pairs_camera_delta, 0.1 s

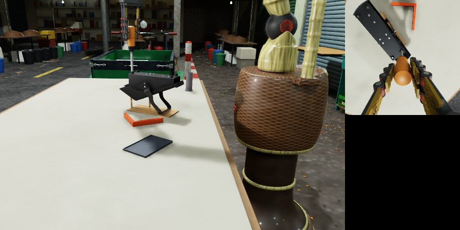R -180 -351 1231, -6 94 34, -86 12 -49, 36. Base. Camera 400, 1 -95 -31

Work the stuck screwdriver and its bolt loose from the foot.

position x=+3 y=+15 z=+4 rotation rx=-0.4 ry=+0.4 rz=-1.0 grip=-16 | base forward=+0 left=+0 turn_left=+0.0
